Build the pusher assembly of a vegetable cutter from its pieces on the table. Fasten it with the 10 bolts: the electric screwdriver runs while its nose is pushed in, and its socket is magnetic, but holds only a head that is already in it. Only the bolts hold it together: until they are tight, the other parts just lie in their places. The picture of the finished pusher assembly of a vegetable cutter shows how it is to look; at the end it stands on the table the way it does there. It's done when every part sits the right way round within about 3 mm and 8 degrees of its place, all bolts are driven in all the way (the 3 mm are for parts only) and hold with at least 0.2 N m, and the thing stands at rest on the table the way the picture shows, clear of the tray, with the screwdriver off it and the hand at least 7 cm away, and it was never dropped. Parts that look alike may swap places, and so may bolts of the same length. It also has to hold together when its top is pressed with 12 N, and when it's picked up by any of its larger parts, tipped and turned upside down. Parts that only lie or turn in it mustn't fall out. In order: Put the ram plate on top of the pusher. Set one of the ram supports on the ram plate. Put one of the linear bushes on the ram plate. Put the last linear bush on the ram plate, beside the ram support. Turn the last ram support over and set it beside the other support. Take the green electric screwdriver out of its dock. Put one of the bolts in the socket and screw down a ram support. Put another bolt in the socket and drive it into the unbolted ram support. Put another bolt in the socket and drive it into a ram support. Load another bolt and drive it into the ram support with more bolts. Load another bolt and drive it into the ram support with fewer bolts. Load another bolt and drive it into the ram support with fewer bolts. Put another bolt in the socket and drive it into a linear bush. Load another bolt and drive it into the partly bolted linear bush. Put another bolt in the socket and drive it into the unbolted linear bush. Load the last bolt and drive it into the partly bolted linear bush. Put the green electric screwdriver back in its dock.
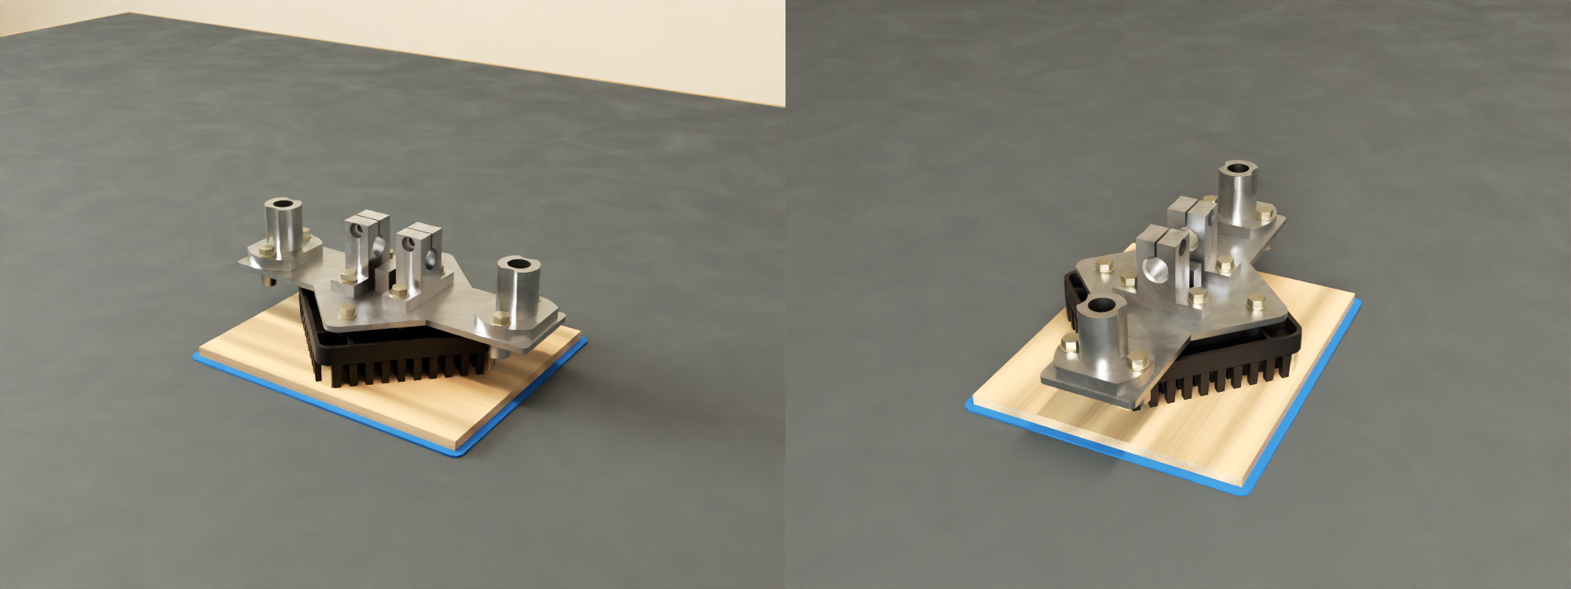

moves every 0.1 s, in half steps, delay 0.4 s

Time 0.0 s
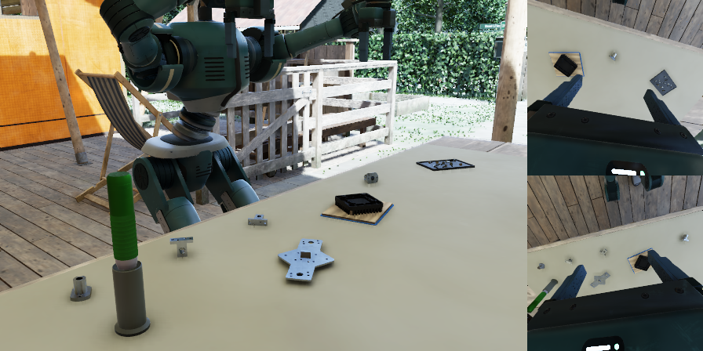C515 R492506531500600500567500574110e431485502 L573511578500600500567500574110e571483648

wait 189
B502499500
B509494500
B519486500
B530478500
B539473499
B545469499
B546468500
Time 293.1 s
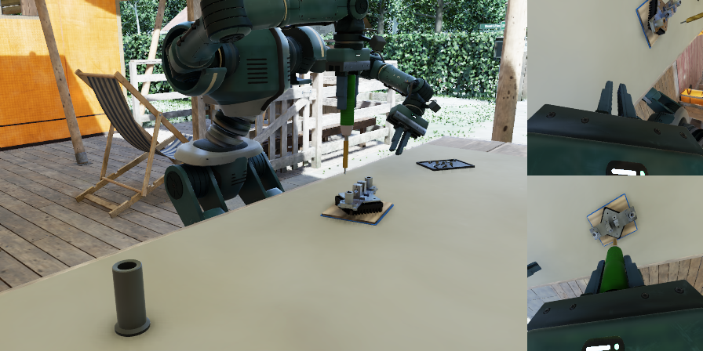C515 R546536523500600500433500426031e482486486 L595575589459577451416447487011e591518684

L585522569548438484500e508496489
L576520560540444482500
L566516549531450482500
L550516535522464486500
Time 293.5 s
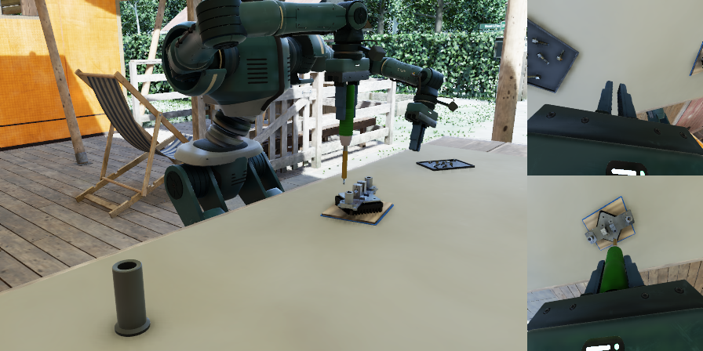C515 R545541521500600500433500426031e480489484 L614578605479594474433467434011e591515685

L531512520513478491500
L515506508506490495500
hold
L500500500
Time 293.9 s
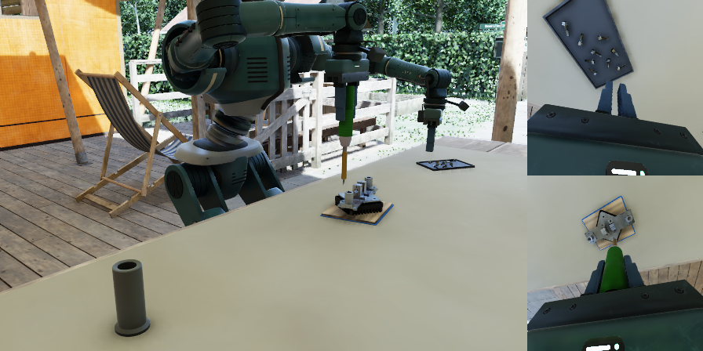C515 R545541521500600500433500426031e480489484 L629581617497600496463495407011e592515683

L500500500500500500500
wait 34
R501500502 L500502500
R503504505 L500506500
R504508507 L502510499
R500510504 L502510499
R498508501 L504510500
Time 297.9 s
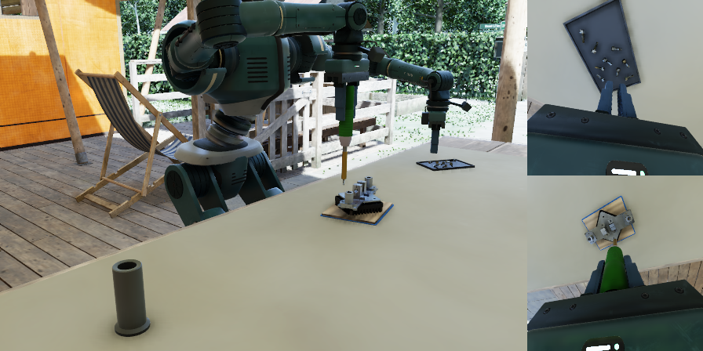C515 R545541521500600500433500426031e480489484 L632582619500600500469500405011e593516682

R500508500 L504512500
R500508500 L504512498500502500500
R500508500 L504510498
R500508500 L504510498
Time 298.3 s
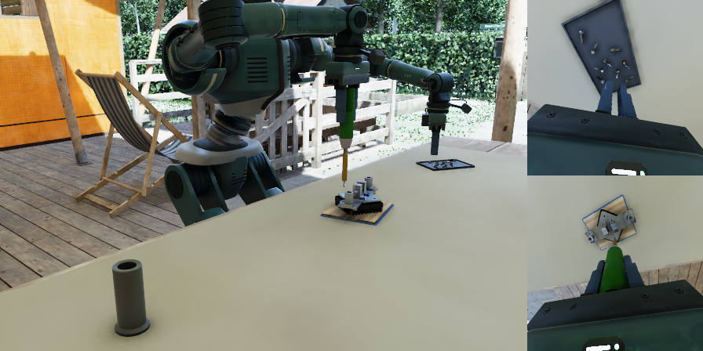C515 R545542522500600500433500426031e481490484 L632584619500600500470500405011e593517682

R500508500 L503510501
R500508500 L501510502
R498504501 L498510501
R496500502 L497512499
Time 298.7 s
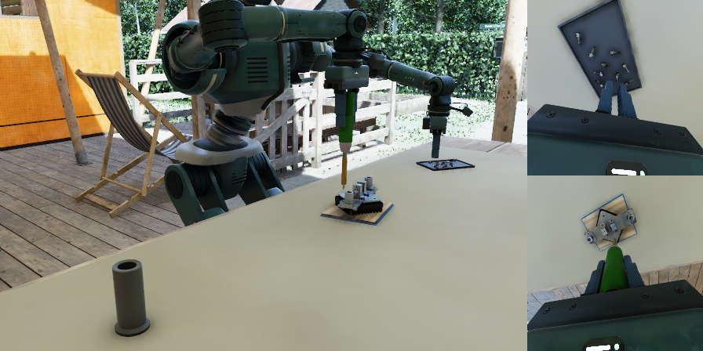C515 R545545522500600500433500426031e481491484 L633586619500600500469500405011e594517681

R497498499 L499512498
R498498496 L500512500
R502498495 L500510500
R503498496 L500510500
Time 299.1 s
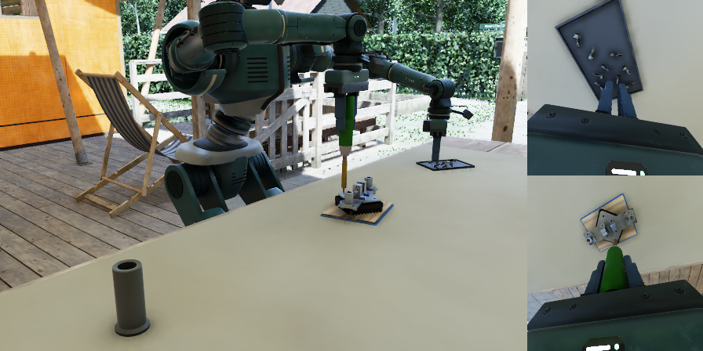C515 R545547522500600500433500426031e481492484 L633589619500600500469500405011e594518680

R505500502 L500510500
R505500504 L500510500
R503498505 L502510499
R500498504 L501508497
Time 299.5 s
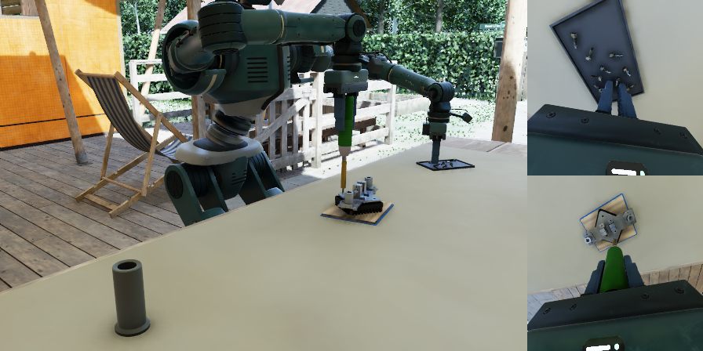C515 R545547521500600500433500426031e480492483 L633591619500600500469500405011e594519680

R496498505
R495500503
R496500497
R500500496 L500504500500500500490
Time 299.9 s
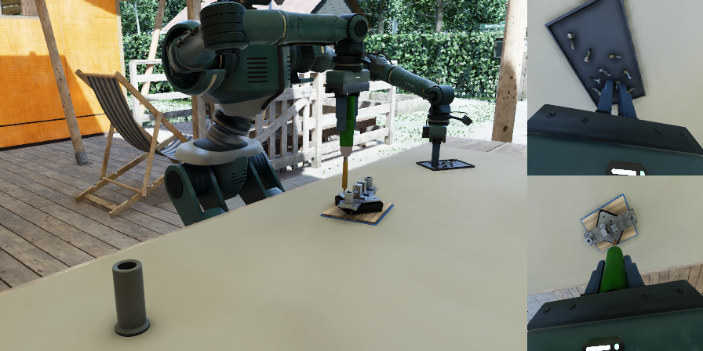C515 R546547522500600499433500426031e481492484 L633593618500600500469500405011e594520679

R503500496
R504502500
R503506501
R500508500
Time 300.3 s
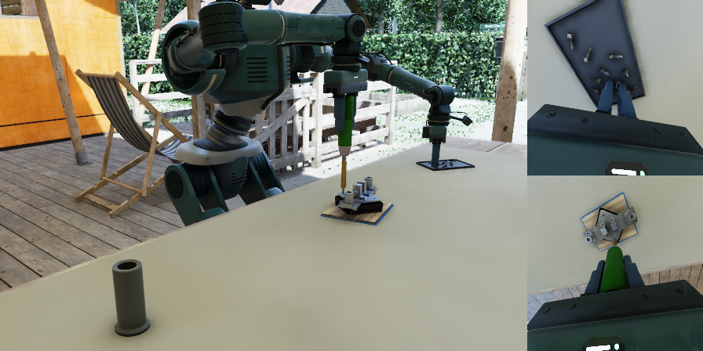C515 R545547522500600500433500426031e480492483 L633593618500600500469500405011e594520679

hold
R501506497
hold
hold
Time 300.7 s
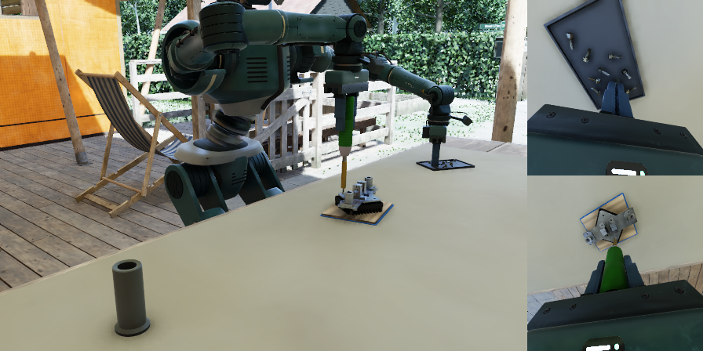C515 R545547522500600500433499426031e481492484 L633593618500600500469500405003e594520679

hold
hold
hold
R500502500
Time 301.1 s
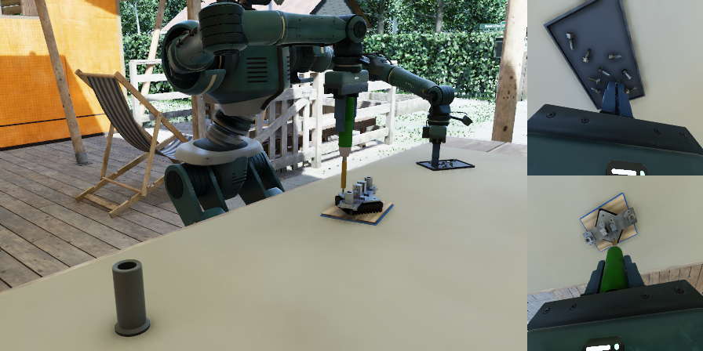C515 R545547522500600500433500426031e481492483 L633593618500600500469500405003e594520679

R500506500
R500510500
R500512500
R500514500
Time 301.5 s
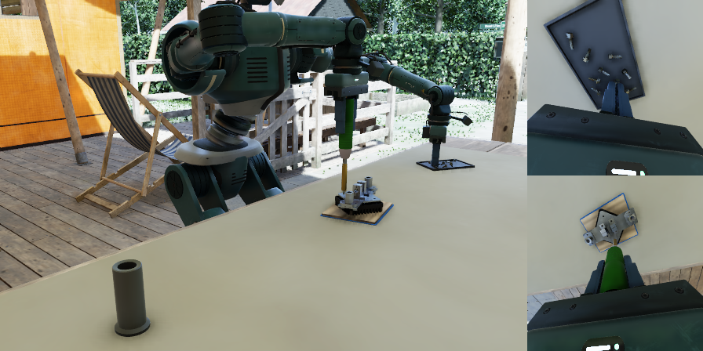C515 R545548522500600500433500426031e481493483 L633593618500600500469500405003e594520679

hold
hold
hold
hold
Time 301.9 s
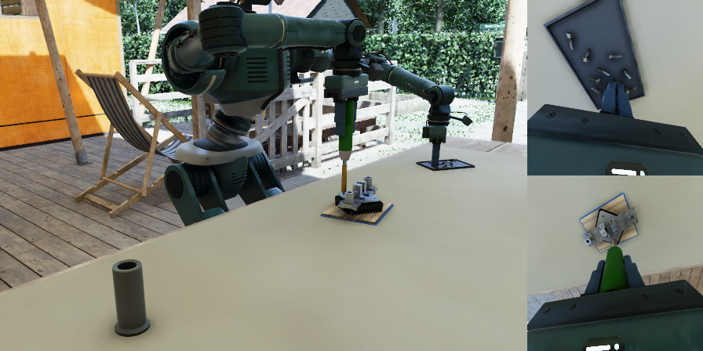C515 R545549522501600500433500426031e481494483 L633593618500600500469500405003e594520679

hold
Re502514499
hold
R499510498
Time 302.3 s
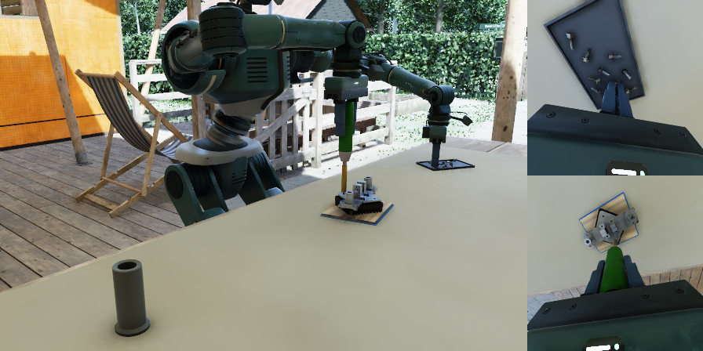C515 R545550522501600500433500426031e481494483 L633593618500600500469500405003e594520679

hold
R500510500
R500510500
hold
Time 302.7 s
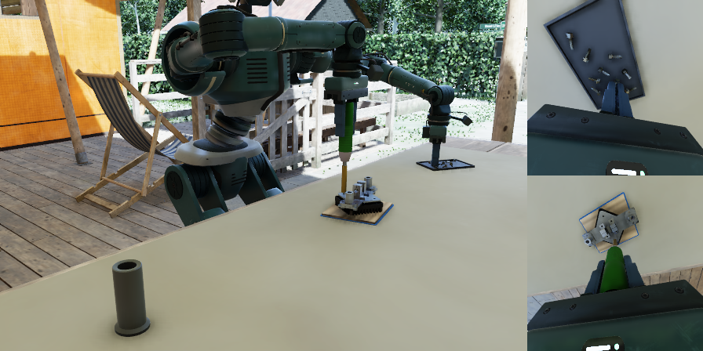C515 R545550522501600500433500426031e481495483 L633593618500600500469500405003e594520679

R499510498
hold
R500510500
R500510500
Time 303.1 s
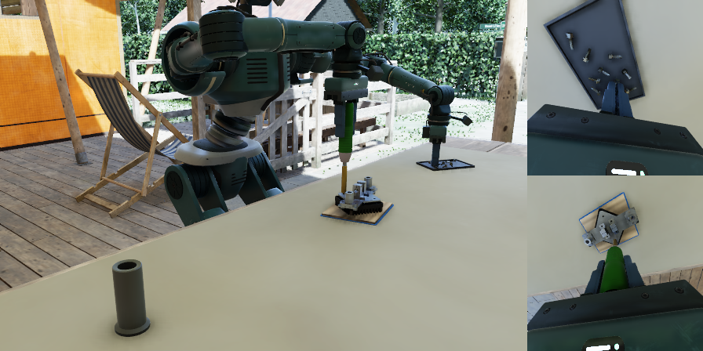C515 R545550522501600500433500426031e481496483 L633593618500600500469500405003e594520679

hold
R499510498
hold
R500510500
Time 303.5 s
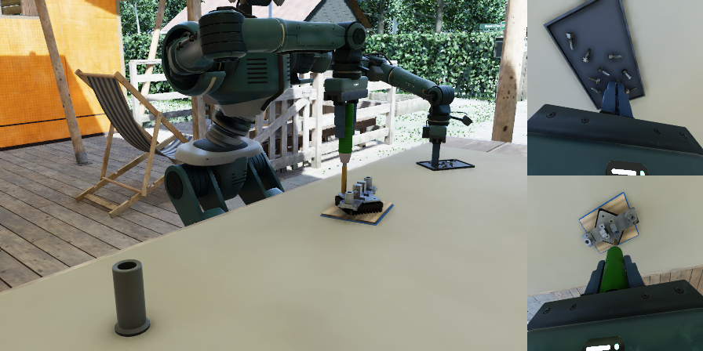C515 R545551522501600500433500426031e481496483 L633593618500600500469500405003e594520679

R500510500
hold
R499510498
hold
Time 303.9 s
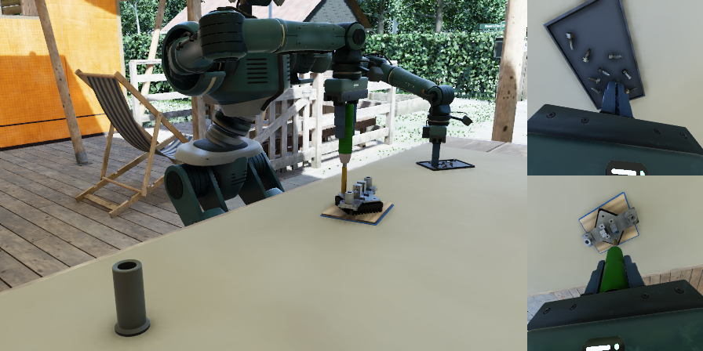C515 R545551522501600500433500426031e481496483 L633593618500600500469500405003e594520679

R500510500
R500510500
hold
R499512498
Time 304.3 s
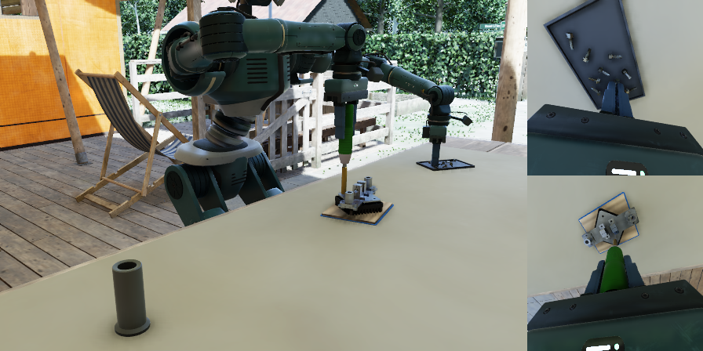C515 R545551522501600500433500426031e481496483 L633593618500600500469500405003e594520679

hold
R499510498
hold
hold
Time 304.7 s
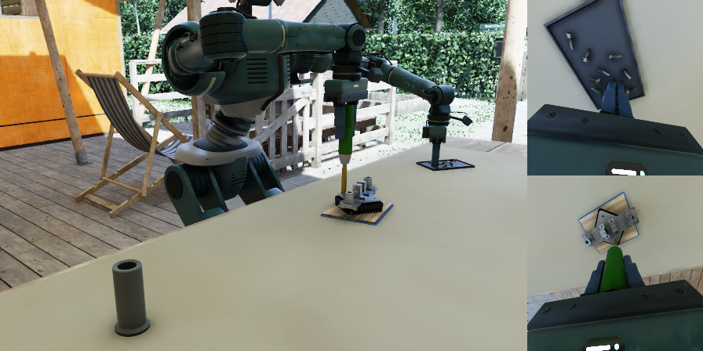C515 R545551522501600500433500426031e481496483 L633593618500600500469500405003e594520679

hold
R500512500
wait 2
R499510498
hold
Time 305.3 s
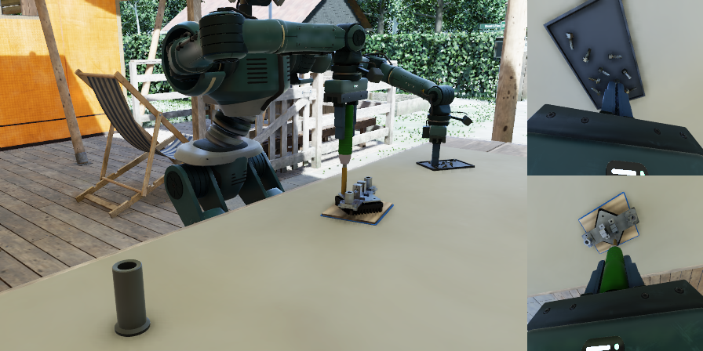C515 R545551522501600500433500426031e481496483 L633593618500600500469500405003e594520679

hold
hold
hold
hold
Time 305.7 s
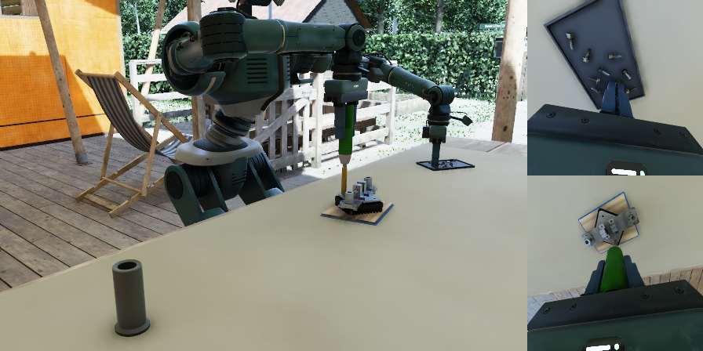C515 R545551522501600500433500426031e481496483 L633593618500600500469500405003e594520679

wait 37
R499508498 L501498502
R499502498 L498490501500502500500
R499494498 L491474491496506502500
R499484498 L479462481492514506500
R499468498 L464456469486526512500
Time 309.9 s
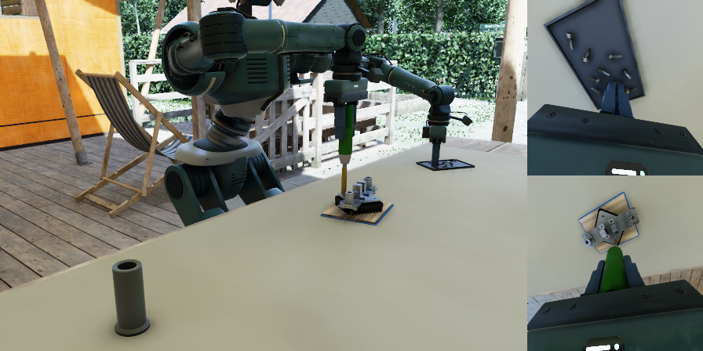C515 R545551522501600500433500426031e481496483 L633593618500600500469500405003e594520679

R497446499 L449456457479536515500
R499438503 L434460446470546516500
R503438505 L426466439463552516500
R507444519 L418476436458554515500
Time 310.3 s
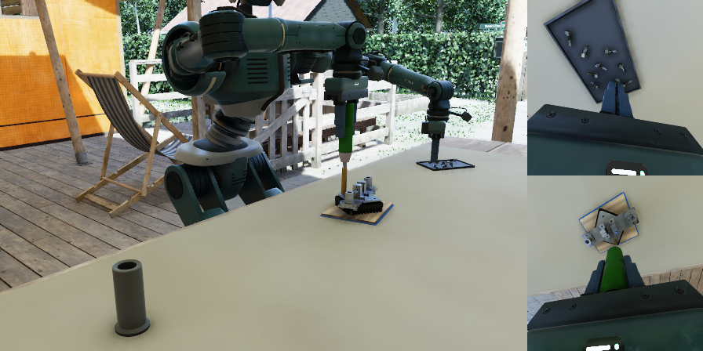C515 R545550522500600500433500426031e481496483 L631589617498600497464497407003e594519681

R511454535 L414482434455554512500
R514468554 L414486434451554509500
R518482570 L413488432449552506500
R522488578 L413490432445550501500
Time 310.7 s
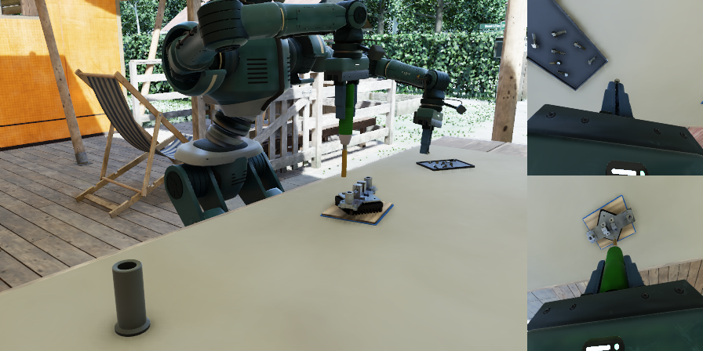C515 R545538522500600500433500426031e481490484 L618580606484597480438474426003e593517682

R522488583 L414494434442548501500
R521492579 L415492436440544497500
R516496570 L417490435438540493500
R510498551 L419490434437536492500e503534483
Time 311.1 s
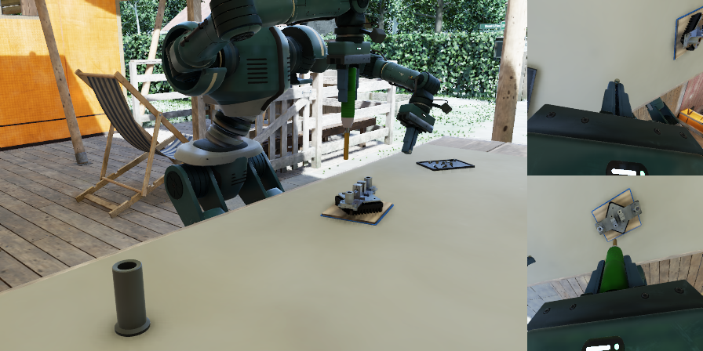C515 R548531532500600499433500426031e488485489 L600577591465584459419451468003e592519683

R506496533 L420492436436532490500
R504498516 L420492436435528488500
L423494438435524486500
L432492447439518486500
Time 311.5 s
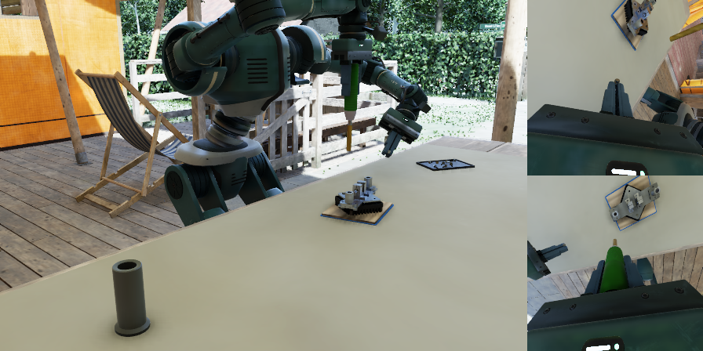C515 R552530549500600499433499426031e498482497 L582575577450563441415450519003e592524681

L442490458448514486500
R498498501 L458492470461508491500
L473496482475504495500
L487500493
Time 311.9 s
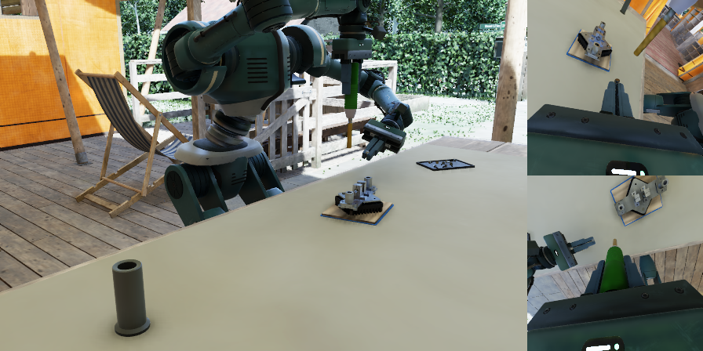C515 R553530553500600499433500426031e501482500 L565573563440536429420475555003e592536675

L496500497
hold
hold
hold
